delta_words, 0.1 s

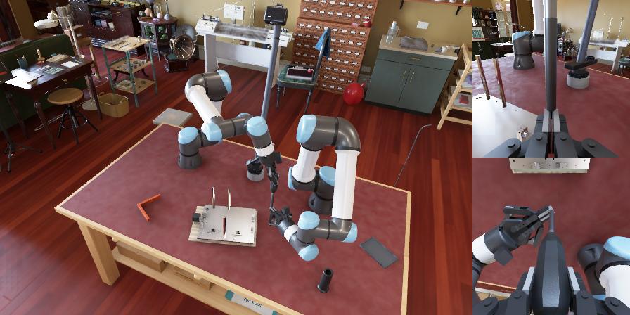R 185 914 1048, 34 94 -4, 9 1 100, 32. L 196 1107 1028, -42 13 90, 91 0 42, 1. Camera 1252, 1 61 79, 100 -2 0

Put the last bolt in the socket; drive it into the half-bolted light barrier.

R right 0 tipaway 0 close 10 L tipaway 0 open 4
